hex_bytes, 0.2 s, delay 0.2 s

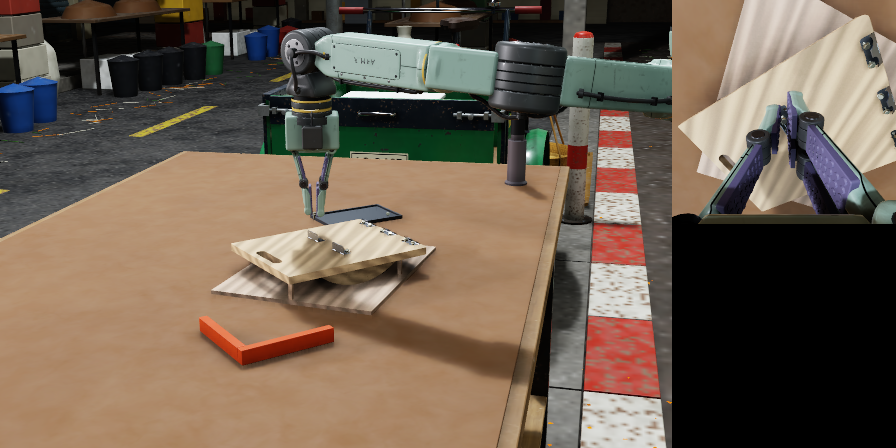R -43 388 1452, 0 100 1, 100 0 2, 6. Base. Camera 483, -1 28 96, 100 2 0

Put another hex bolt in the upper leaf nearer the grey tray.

7F580D8B88027F984CFF2800800800
